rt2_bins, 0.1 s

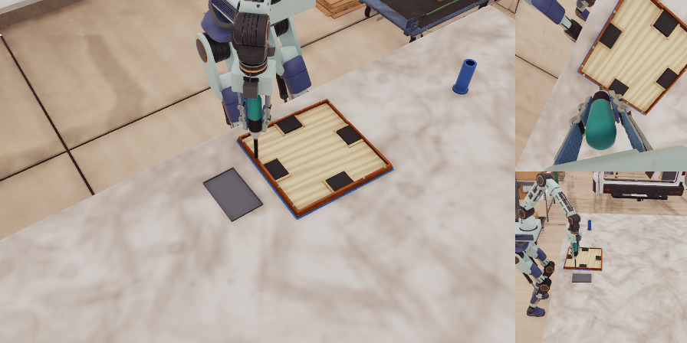R 440 -297 160, -1 1 -100, 70 71 0, 35. Base. Camera 1214 -797 1099, -53 34 -78, 56 83 -1

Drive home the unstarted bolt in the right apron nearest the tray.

0 128 128 128 128 128 128 254 128 128 128
